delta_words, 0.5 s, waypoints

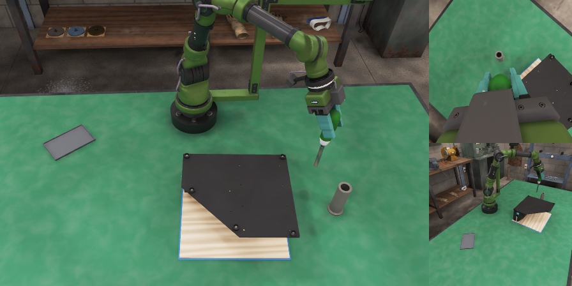R 316 694 691, 39 88 -26, -56 0 -83, 40. Camera 1005, 2 74 67, 100 -3 0

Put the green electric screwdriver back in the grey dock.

R right 75 down 18 near 41 ccw 11 tipright 1 close 10
